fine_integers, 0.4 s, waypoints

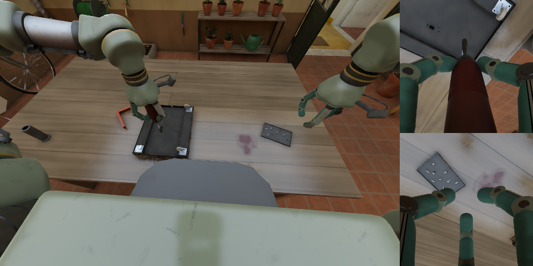R 394 -341 1019, 0 0 -100, -1 100 0, 32, tips 0 -24 147, 21 12 147, -21 12 147. L 392 189 995, 0 0 -100, -50 -87 0, 28, tips 0 22 145, 19 -11 144, -18 -11 144. Base. Camera 95 1 1369, 53 4 -85, 7 -100 0
39434,-34110,101946,199,-31388,-74,3208,0,-2384,14650,2097,1177,14691,-2100,1208,14657,39247,18866,99481,30344,-8125,2,2753,0,2250,14461,1896,-1118,14442,-1767,-1097,14405,0,0,0

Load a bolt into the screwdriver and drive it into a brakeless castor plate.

39433,-34061,101962,196,-31388,-47,3230,0,-2394,14649,2137,1201,14701,-2113,1203,14652,39252,18914,99564,30330,-8118,4,1299,100,-38,13181,-815,662,12629,724,506,12792,-4,-1243,-1
